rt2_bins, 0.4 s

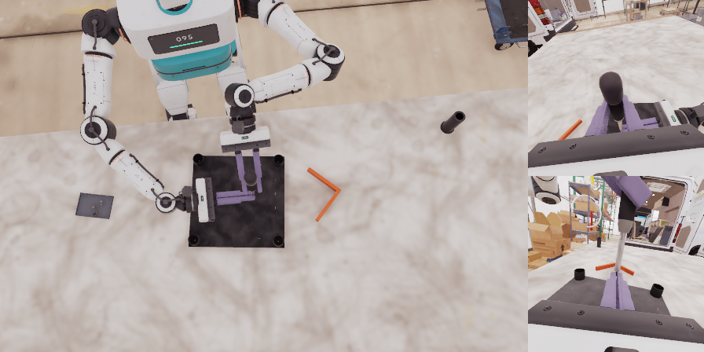R 614 94 94, 9 98 -15, 100 -9 0, 3. L 628 101 245, 82 -6 -57, -8 -100 -1, 29. Base. Camera 903 79 1375, -26 5 -96, 22 98 -1

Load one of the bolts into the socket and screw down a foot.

0 128 128 128 128 128 128 254 128 128 131 128 128 128 255 128 128 128
